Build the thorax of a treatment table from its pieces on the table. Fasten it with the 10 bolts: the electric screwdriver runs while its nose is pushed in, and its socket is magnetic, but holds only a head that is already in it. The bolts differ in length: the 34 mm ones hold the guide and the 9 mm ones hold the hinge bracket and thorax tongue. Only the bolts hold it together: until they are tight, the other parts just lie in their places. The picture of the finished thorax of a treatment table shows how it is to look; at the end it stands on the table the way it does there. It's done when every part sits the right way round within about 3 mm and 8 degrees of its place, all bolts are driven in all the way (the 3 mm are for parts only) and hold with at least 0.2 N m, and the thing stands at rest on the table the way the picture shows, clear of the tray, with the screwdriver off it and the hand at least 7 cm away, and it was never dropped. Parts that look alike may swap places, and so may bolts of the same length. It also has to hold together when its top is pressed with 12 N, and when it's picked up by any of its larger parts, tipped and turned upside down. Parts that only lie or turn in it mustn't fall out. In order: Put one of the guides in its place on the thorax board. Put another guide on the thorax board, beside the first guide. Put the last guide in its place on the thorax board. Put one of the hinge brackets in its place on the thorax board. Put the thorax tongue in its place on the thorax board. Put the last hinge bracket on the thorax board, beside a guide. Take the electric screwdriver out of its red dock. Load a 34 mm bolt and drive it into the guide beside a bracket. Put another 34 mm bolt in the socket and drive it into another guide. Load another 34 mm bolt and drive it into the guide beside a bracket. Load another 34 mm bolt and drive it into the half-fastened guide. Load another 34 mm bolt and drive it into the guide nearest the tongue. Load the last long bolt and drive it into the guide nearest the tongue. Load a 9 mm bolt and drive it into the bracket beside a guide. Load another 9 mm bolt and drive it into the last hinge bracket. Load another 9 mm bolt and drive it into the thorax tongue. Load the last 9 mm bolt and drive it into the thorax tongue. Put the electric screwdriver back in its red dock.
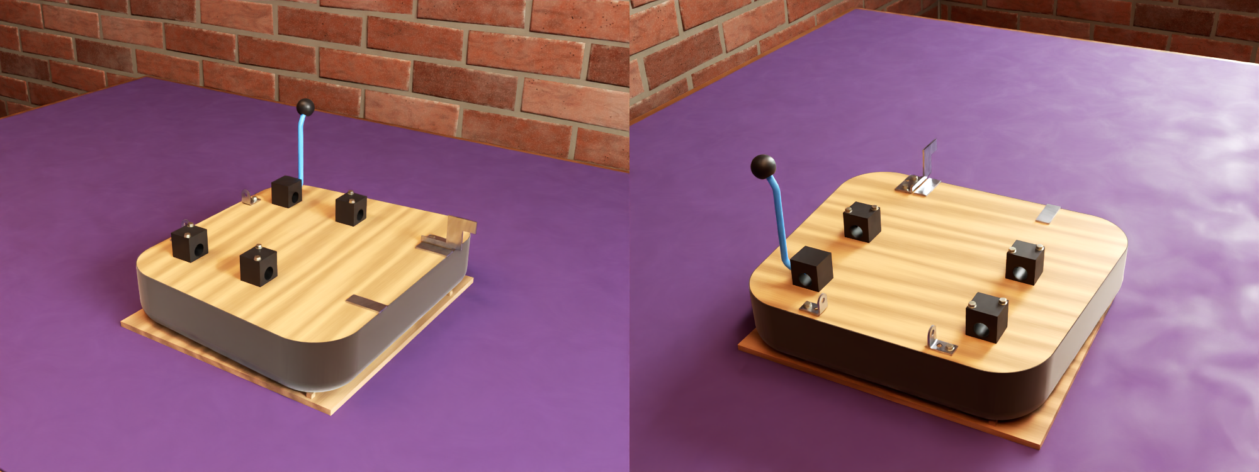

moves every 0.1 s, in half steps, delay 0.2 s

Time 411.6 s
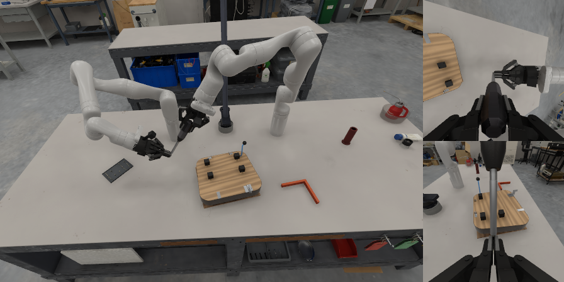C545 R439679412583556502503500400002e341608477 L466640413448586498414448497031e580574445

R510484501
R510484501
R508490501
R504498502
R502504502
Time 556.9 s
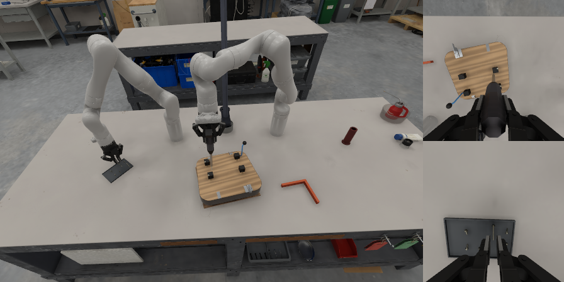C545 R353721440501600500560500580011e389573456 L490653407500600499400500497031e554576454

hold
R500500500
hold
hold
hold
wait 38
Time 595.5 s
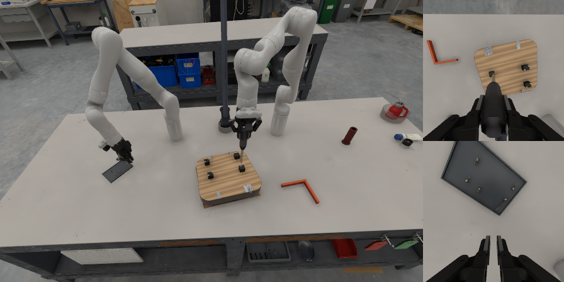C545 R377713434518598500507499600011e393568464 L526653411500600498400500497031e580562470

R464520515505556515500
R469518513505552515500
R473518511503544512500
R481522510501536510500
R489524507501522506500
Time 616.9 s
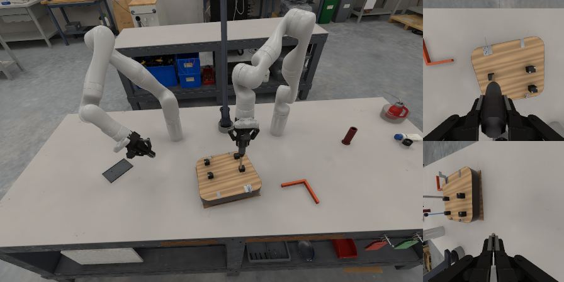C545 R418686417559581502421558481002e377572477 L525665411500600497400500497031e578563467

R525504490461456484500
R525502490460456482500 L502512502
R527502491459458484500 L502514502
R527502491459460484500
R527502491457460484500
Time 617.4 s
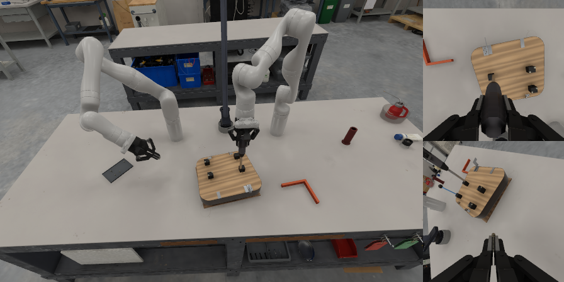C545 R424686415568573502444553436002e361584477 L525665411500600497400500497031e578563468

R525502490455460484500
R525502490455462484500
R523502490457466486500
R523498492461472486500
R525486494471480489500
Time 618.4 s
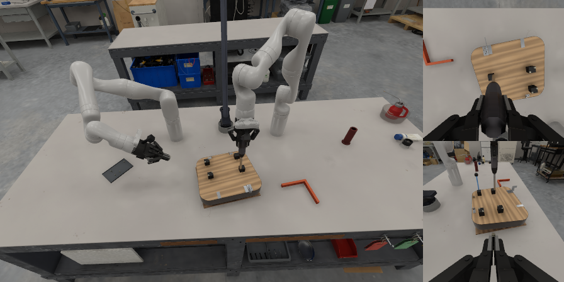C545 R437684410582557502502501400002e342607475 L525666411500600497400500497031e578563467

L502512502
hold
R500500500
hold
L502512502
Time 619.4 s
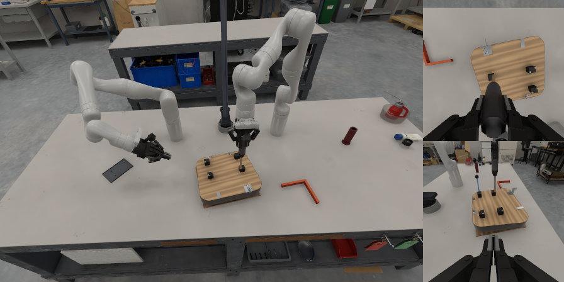C545 R438682411583556502503501400002e342607475 L525666411500600497400500497031e578563467

L504512504
hold
hold
hold
hold
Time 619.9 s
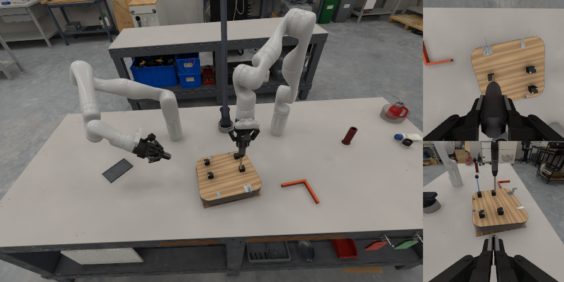C545 R438682411583556502503501400002e342607475 L526666411500600497400500497031e579563468

hold
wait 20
L502502502
L502488502
L490468503504500502500
L471446505503500508500
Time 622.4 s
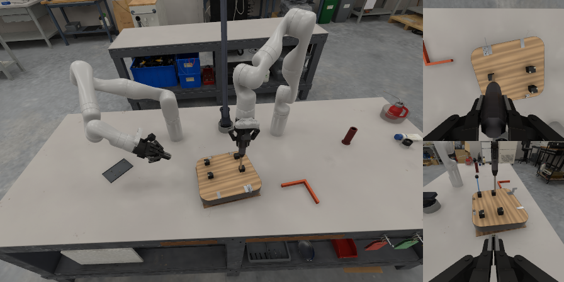C545 R438682411583556502503501400002e342607475 L526665411500600497400500497031e579563468

L440438502500502516500
L417448502500500522500
L403452501499500526500
L404452499499500528500
L404454499499500528500
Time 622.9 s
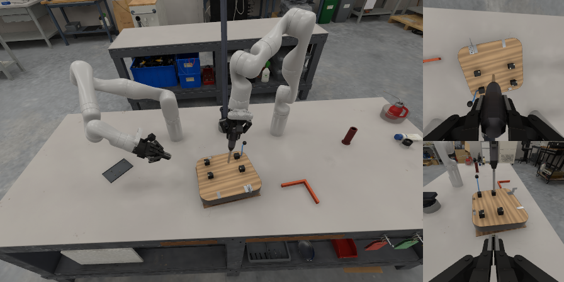C545 R438682411583556502503501400002e342607475 L515655412490599498401490497031e579563468

L403454501499500528500
L401450502499500528500
L401448502497500528500e493506485
L406456499497500526500
L414466498499500526500
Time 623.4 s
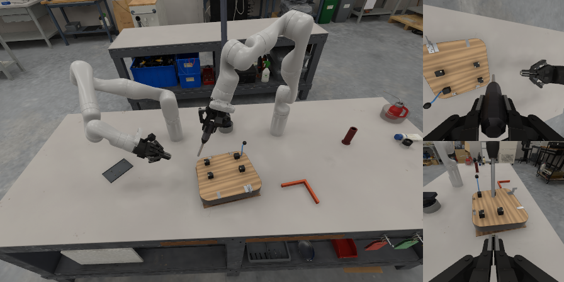C545 R438682411583556502503501400002e342607475 L486641412464593498407464497031e576564466

L430486497500500520500
L448508499499500512500
L468520503499500508500
L483518504500500504500
L494512501
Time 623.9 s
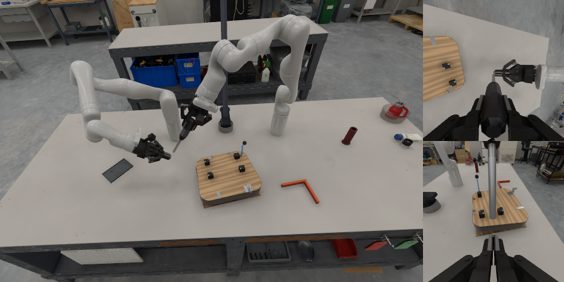C545 R438682411583556502503501400002e342607475 L467638412449586497414449498031e572567461

hold
hold
hold
hold
hold
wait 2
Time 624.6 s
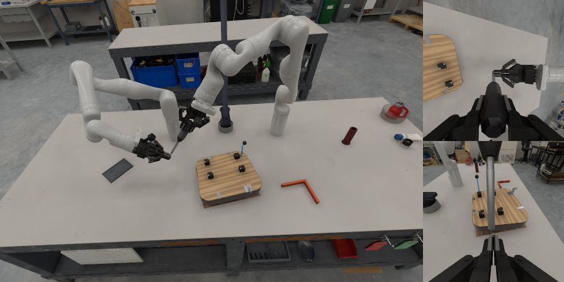C545 R438682411583556502503501400002e342607475 L466640412448586497414448498031e571567460

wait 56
R500498500
R502492500
R502490502
R500490504
R500492504
hold
hold
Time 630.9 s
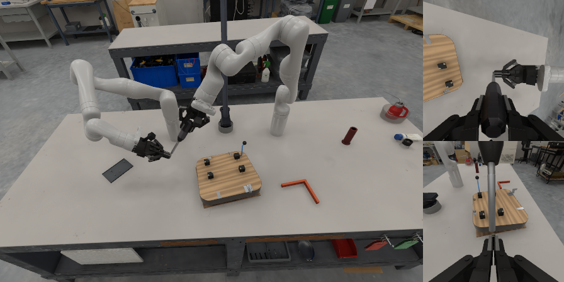C545 R439681411583556502503501400002e343606476 L466640412448586497414448498031e571567460

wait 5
R502498500
R504498500
R506496501
R506492499
R506490499
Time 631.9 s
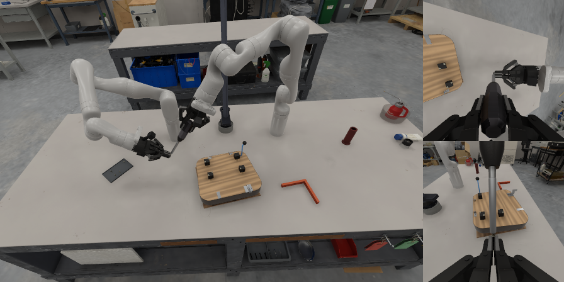C545 R439680411583556502502501400002e343605476 L466640412448586497414448498031e571567460

R508488499
R510486501
R510484501
hold
R504498502
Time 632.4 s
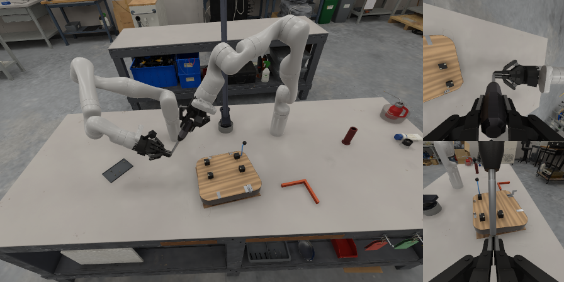C545 R440678411582557502502501400002e344603476 L466639412449586497414448498031e572567461

R498506502
R496506502
hold
R500502500
R500500500
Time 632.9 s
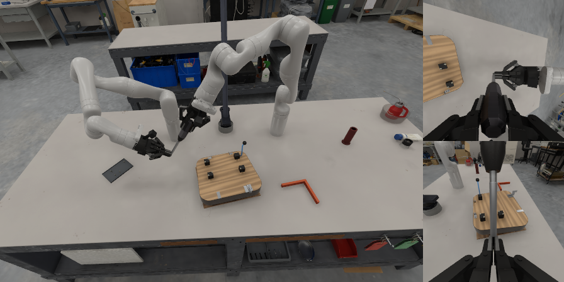C545 R440678411582557502503500400002e344604476 L466639412449586497414448498031e572567461

hold
hold
hold
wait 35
R502500500500500500514
R502500500500500500506
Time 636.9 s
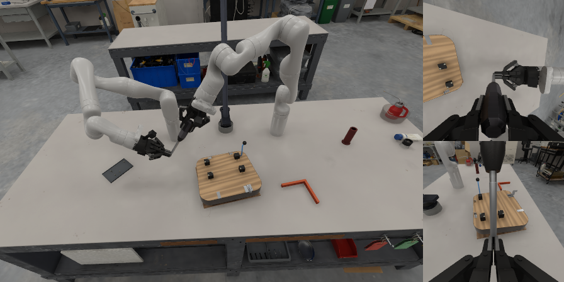C545 R440678411582557502503501400002e344604476 L466640412448586496414448498031e572567461

hold
hold
hold
hold
R494496499
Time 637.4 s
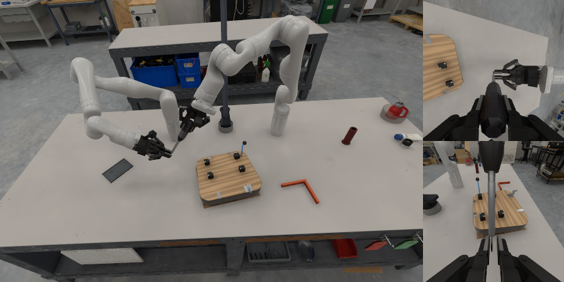C545 R440678411582557502503500400012e344604476 L466640413449586497414449498031e571567460

R480492500
R458492498502500502500
R434498500503504506500
R415514502509508515500 L506496501500500500500
R405536511516512524500 L520498502500500496500
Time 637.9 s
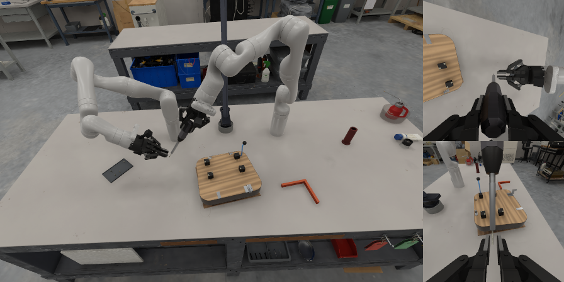C545 R434677411582558502502501400012e343604478 L466641412449586497414449498031e571567460

R400552516521516532500 L542502502499500490500
R398558516521520534500 L564508504500500484500
R400558516519522536503 L584512508500500480500
R400558516519524536503 L600512508500500476500
R402554515517524536503 L610510507501500474500
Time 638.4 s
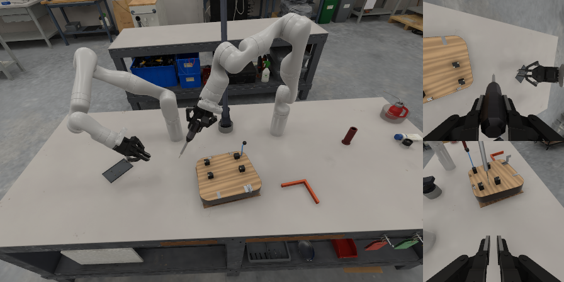C545 R411686414568573502489513402012e348596484 L474641413455589497411455498031e573566463

R404554513514524538503 L614510505501500472500
R404556513512526537496 L614510505501500472500
R404556519510526537500 L610510503501500472500
R398554520508528537500 L606508500501500472500
R398550518508528537506e523482488 L604508500503500472500
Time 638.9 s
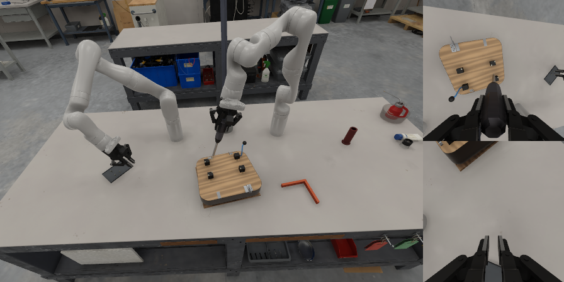C545 R383703418540592501459519411015e356587483 L505645415479598497402479498031e580562470

R400548516507528535500 L590512501502500476500
R406544513503526534500 L566522500500500482500
R416542512501524532500 L540530500499500488500
R435540510501518526500 L518526498
R457536508500512518500 L506518499
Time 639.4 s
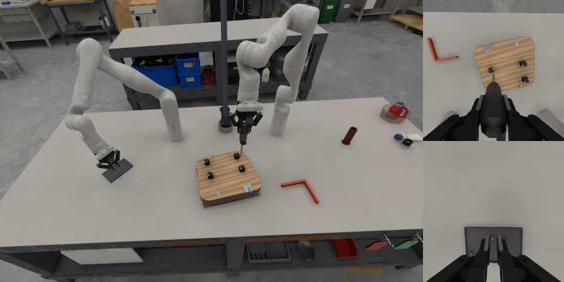C545 R356716423511599501434508426011e361583480 L528650415499600498400499497031e583561473

R480528502499506510500
R498520500
hold
hold
hold
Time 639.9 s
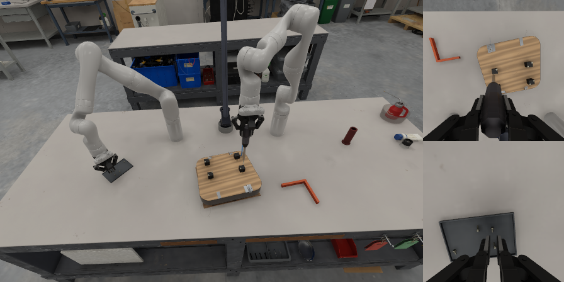C545 R349723424500600501428501431011e362584474 L529653415500600498400500497031e583561473

hold
R500500500
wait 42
R500506500 L500504500
R498514502 L502510502
R500520502 L504514502
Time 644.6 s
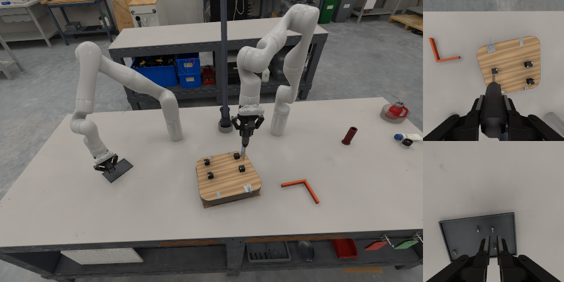C545 R349723424500600500428500431011e362584474 L529653415500600498400500498031e583561473

R500518502 L504514502
R502516500 L502508500
R500512500
R500506498
hold
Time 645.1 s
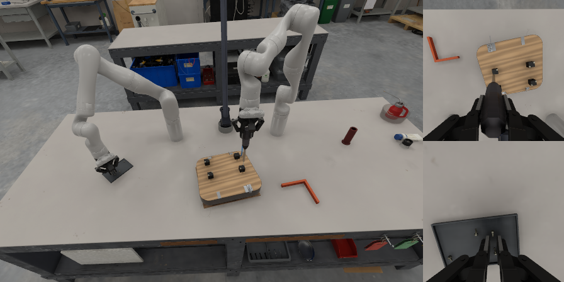C545 R349728425500600500428500431011e361586472 L530656415500600498400500498031e583561473

R500500500500500500497
hold
hold
hold
L500500500
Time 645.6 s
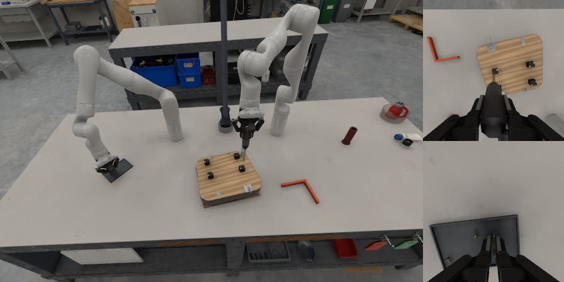C545 R349728424500600501428500431006e360586471 L530656415500600498400500498031e583561473

hold
hold
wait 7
R502502500 L502498502
R502502498
R502504498
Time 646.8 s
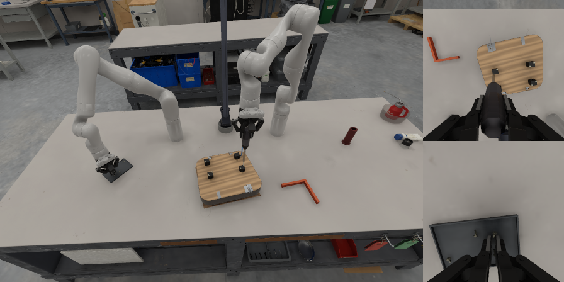C545 R349728425500600500428500431006e360586471 L530657415500600498400500498031e583561473

R502504498
hold
R502502498500500500495
hold
hold
hold
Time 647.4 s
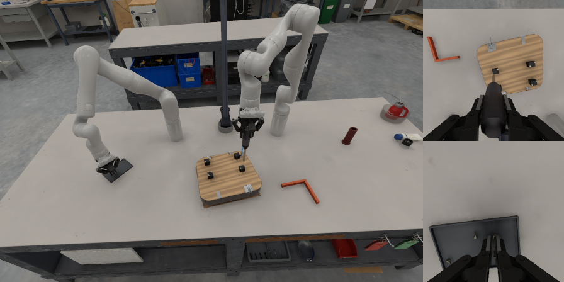C545 R349729424500600500428500431006e360586471 L530657416500600498400500498031e583560473

hold
hold
hold
hold
hold
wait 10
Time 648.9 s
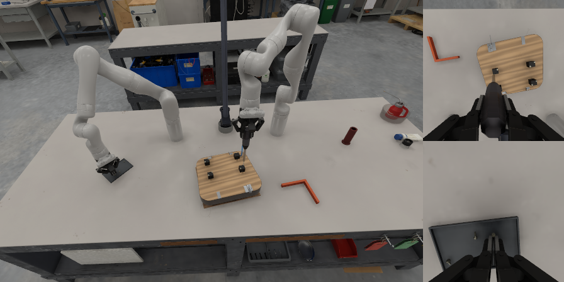C545 R349729424500600500428500431002e361586471 L530657416500600498400500498031e583560473

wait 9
L500500498
L500504498
L500506500
L500506500
L500506500
L500508500
hold
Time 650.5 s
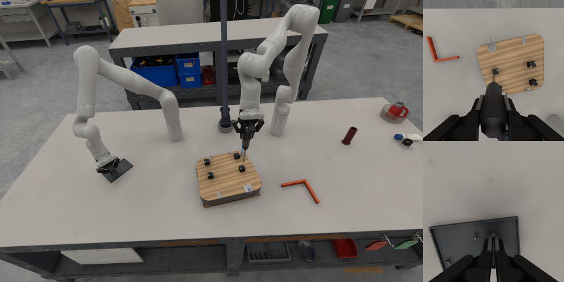C545 R349729424500600500428500431002e361586471 L530658415500600498400500498031e583561473

hold
L502498500
hold
hold
hold
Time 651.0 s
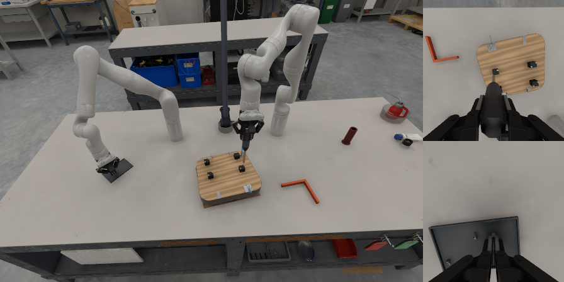C545 R349729424500600500428500431002e361586471 L530659415500600498400500498031e583561473

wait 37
R500500500 L500506500
R500498500 L500516500
R500494500 L502524500
R500488500 L500522500
R500478500 L502520502
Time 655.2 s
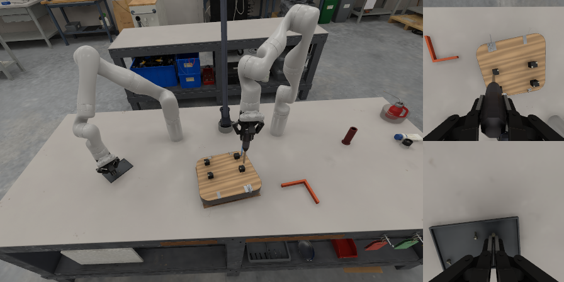C545 R349729424500600500428500431002e361586471 L530660415500600498400500498031e583561473

R500470500 L502514504
R517458496501494494500 L504512504
R543450490500488484500 L504510504
R572450485498480476500 L504510502
R590460485499476470500
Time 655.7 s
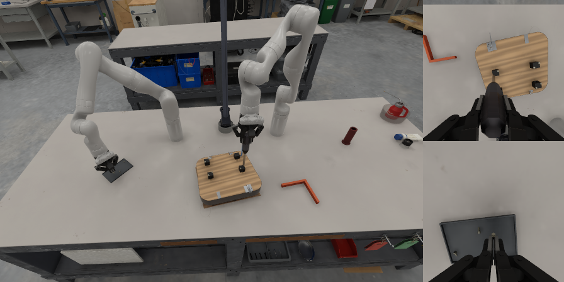C545 R351722424501600501429501430002e363583474 L530665416499600497400499498031e583561472

R604462482497472466500 L502510502
R608460480495470465500
R608460482493472465500e468526515
R608464486492472463500
R606464488490472463500 L502510502
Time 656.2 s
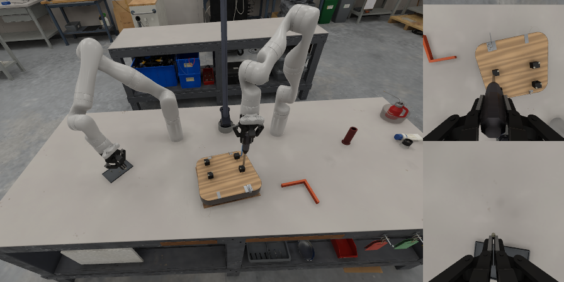C545 R374710419526597501448514416002e361584480 L530665416499600497400499498031e583561472

R606464484488472463500 L502512502
R606462482487474465500
R604458482485476464500
R604456484483476464500
R602456484481478464500
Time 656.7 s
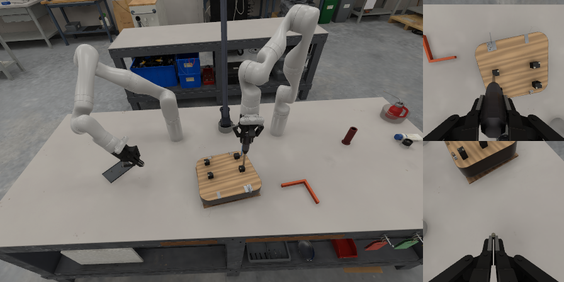C545 R402700415554584502476517404002e352592481 L530665416499600497400499498031e583561473

R598458485481480466500 L504510500502500498500
R594460485481482468500
R580460488486486475500
R559460492492492483500
R537466496 L502510504
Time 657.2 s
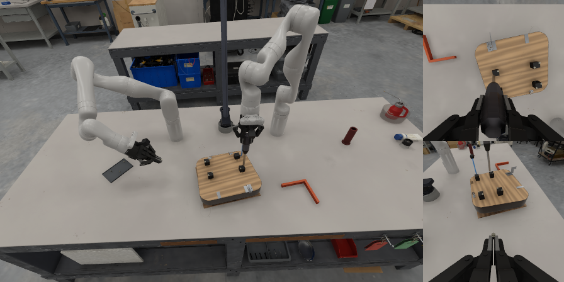C545 R428689411576565502499505400002e343605477 L530665416499600497400499498031e583561472

R522476498 L502512504
R508486499
hold
R500500500
hold
